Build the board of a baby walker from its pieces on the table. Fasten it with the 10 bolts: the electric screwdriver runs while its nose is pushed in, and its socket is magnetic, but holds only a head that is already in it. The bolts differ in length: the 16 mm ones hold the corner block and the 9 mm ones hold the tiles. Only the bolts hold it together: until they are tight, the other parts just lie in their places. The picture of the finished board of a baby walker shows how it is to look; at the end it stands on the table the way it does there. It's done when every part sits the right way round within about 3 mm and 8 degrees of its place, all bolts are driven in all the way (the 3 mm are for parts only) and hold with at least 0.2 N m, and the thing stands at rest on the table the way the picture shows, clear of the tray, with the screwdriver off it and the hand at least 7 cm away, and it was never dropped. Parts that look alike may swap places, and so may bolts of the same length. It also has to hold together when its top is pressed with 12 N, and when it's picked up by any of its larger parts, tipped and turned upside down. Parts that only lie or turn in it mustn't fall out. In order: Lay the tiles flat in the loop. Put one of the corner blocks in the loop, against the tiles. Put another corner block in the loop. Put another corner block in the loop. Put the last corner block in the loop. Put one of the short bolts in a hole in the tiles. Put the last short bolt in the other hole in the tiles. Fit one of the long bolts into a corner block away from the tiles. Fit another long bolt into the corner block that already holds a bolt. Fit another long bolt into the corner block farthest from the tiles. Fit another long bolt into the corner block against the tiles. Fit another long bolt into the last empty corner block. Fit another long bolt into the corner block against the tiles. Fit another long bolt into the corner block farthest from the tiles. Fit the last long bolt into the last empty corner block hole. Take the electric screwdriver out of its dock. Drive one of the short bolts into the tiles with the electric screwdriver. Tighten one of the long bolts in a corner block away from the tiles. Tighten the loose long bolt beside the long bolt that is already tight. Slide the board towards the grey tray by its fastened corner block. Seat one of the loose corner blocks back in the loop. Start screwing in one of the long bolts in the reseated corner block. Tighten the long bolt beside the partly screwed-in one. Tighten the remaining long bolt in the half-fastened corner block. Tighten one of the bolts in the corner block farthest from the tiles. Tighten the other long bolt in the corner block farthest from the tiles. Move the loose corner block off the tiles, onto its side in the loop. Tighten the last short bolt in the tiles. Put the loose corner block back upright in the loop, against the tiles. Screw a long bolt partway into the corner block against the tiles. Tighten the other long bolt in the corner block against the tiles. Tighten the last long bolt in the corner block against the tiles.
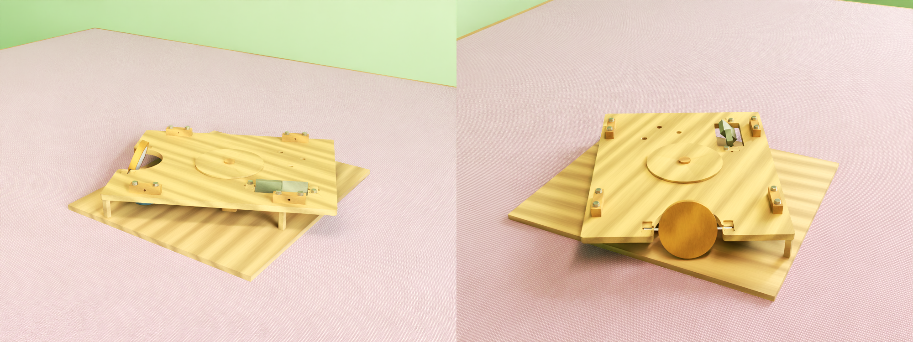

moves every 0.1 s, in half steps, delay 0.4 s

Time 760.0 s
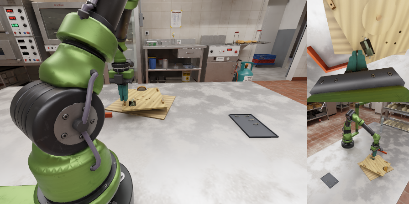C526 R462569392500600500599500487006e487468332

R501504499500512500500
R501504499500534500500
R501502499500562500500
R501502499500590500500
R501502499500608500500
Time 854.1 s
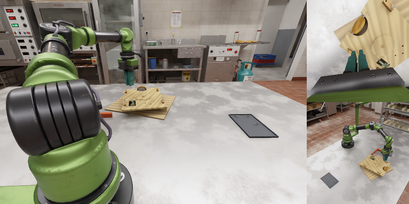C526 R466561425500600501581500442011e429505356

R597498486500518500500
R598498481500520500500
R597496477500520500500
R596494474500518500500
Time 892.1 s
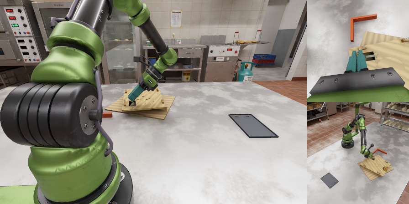C526 R469565386431571489487503599006e470475346

R490504499
R490504499
R490504499
R490506499
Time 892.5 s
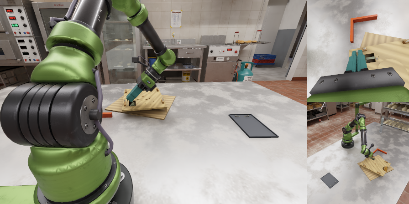C526 R468566386431571489487502599006e469475346

R493508499
R497510500
R500508500
hold
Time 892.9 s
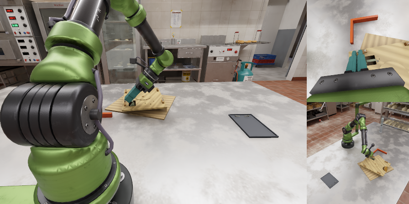C526 R465567386431571489487503599006e468475346

R500502500
R501502501
R501502501
R500502500
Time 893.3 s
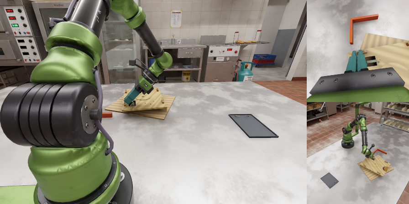C526 R465568386431571489487503599006e468476347

R500504500
hold
R499502501
R499504501
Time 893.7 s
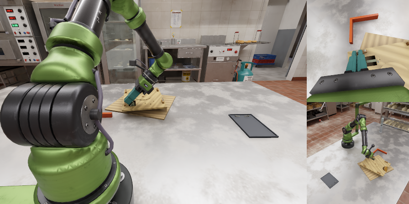C526 R465569386431571489487502599006e468476347

R497504500
hold
R499502499
hold
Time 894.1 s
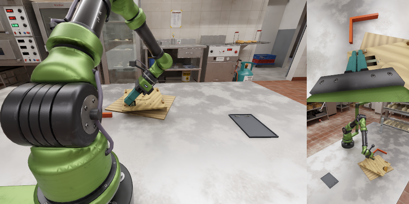C526 R465569386431571489487503599006e468477347

hold
hold
hold
R501500501500500500514
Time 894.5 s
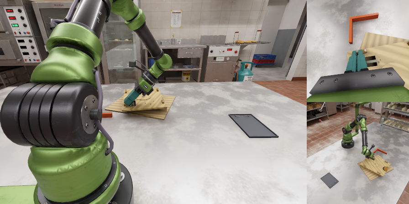C526 R465570386431571489487502599006e468477348

R501500501500500500505
R500500500
hold
R500500500500500500493
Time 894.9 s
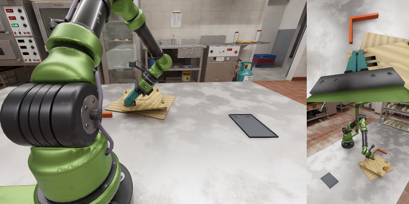C526 R465570386431571489487503599006e468477348

hold
hold
hold
hold
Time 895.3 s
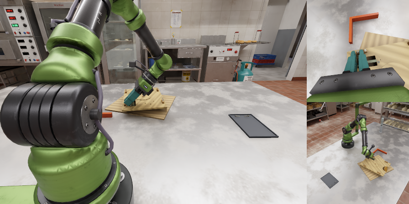C526 R465570386431571489487503599011e468477348

hold
hold
R500500500500500500503
hold
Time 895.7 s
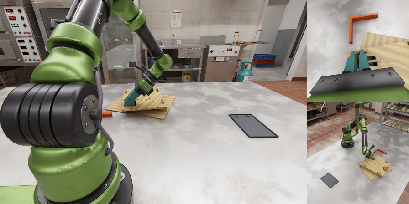C526 R465570386431571489487503599013e468477348

hold
R500500500500500500495
hold
hold
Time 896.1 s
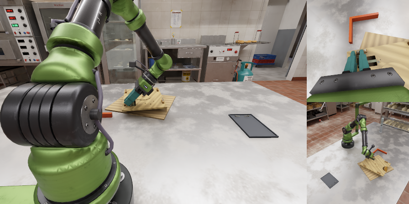C526 R465570386431571489487503599013e468477348

R500500500500500500505
hold
R500500500501500493500
R499498501502500486500
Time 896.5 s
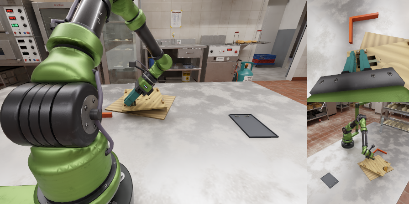C526 R465570386431571489487503599016e468477348

R497498500505500477500
R496496499506500470500
R496498499504500466500e442474472
R497498500505500464500
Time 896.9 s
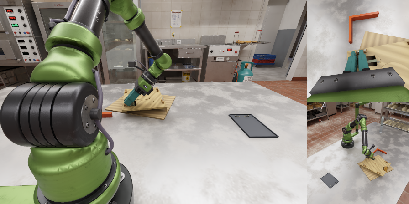C526 R465570386433574489487502599011e467476347

R497500500505498464500
R499498501505498464500
R497498500504500463500
R497498500505500464500
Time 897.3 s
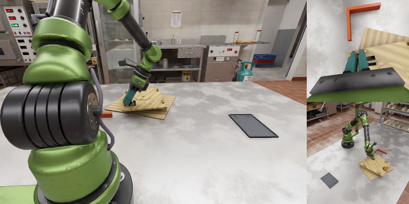C526 R464570386451587492488502599011e458471342

R497498500505500464500
R497498500506500467500
R499498499503500473500
R499498499503498481500
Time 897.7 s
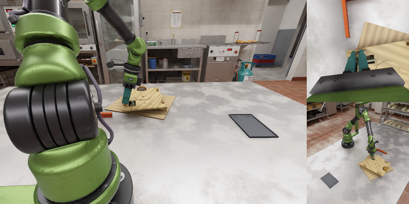C526 R464569386472596495487501599011e448467335

R499498499501500490500
hold
R500500500500500500500
hold
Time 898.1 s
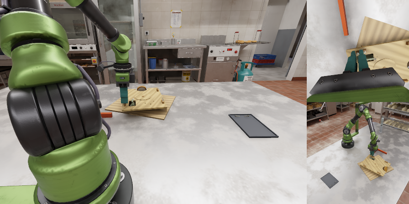C526 R463569386497600499487500599011e439466329

hold
hold
hold
hold
hold
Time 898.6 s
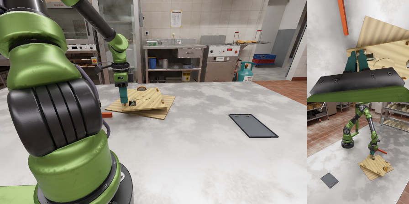C526 R463569386500600500487500599011e437466328

hold
hold
hold
hold
hold
hold
R500502500
hold
R500502500
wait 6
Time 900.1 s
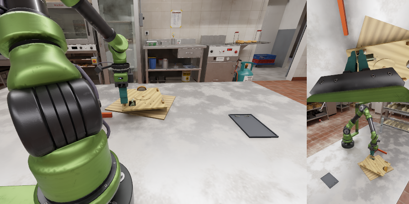C526 R463569386500600500487500599011e437466328

R499502499
hold
R499502499
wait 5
R501500501
hold
R501500501
hold
hold
hold
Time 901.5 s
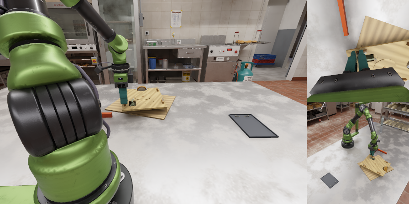C526 R463569386500600500487500599011e437466329

R500500500500500500497
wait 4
R500500500500500500497
hold
hold
R500500500500500500508
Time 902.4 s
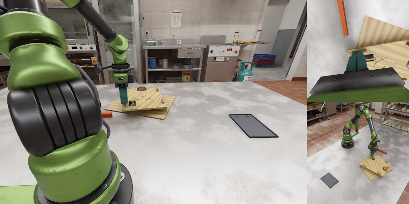C526 R463569386500600500487500599007e437466329

hold
hold
hold
hold
hold
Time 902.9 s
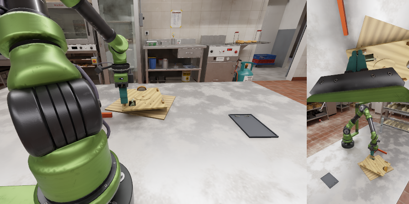C526 R463569386500600500487500599006e437466329

hold
hold
hold
hold
